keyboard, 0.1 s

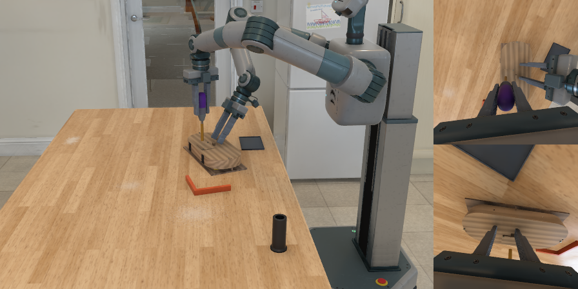R -4 731 1952, -49 84 -21, 39 0 -92, 50. L -64 599 1900, 0 100 0, 85 0 53, 34. Base. Camera 1562, 0 36 93, 100 1 0

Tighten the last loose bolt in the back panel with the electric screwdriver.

L> a1 r1 w17 x10
